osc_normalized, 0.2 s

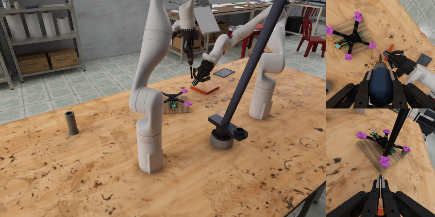R 431 -208 840, -10 78 -62, 91 33 27, 2. L 403 -126 1041, 6 -22 -97, 57 -79 21, 34. Camera -542 664 1433, 72 -47 -52, -55 -84 0

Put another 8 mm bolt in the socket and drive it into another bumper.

[0.001, 0.006, 0.002, 0.027, -0.093, 0.013, 1.00, 0.031, -0.121, -0.063, 0.070, 0.029, 0.092, 0.44]
